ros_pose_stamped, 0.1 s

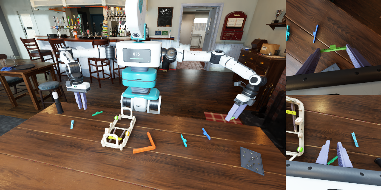R 440 -290 179, 0 0 -100, 1 -100 0, 24. L 310 649 141, 0 -23 -97, -65 74 -17, 84. Base. Camera 1105 233 644, -88 -17 -45, -19 98 1
right_pose: {position: {x: 0.4403, y: -0.2904, z: 0.1794}, orientation: {x: -1.000, y: -0.003, z: 0.000, w: 0.002}}
right_gripper: {position: 0.0244}
left_pose: {position: {x: 0.3103, y: 0.6488, z: 0.1411}, orientation: {x: 0.345, y: -0.932, z: 0.106, w: 0.040}}
left_gripper: {position: 0.0845}
base: {forward: 0.0000, left: 0.0000, turn_left: 0.000}

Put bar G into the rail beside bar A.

right_pose: {position: {x: 0.4404, y: -0.2905, z: 0.1794}, orientation: {x: -1.000, y: -0.003, z: 0.000, w: 0.002}}
left_pose: {position: {x: 0.3234, y: 0.5966, z: 0.1455}, orientation: {x: 0.337, y: -0.923, z: 0.175, w: 0.065}}
left_gripper: {position: 0.0745}
base: {forward: -0.0001, left: 0.0001, turn_left: 0.000}
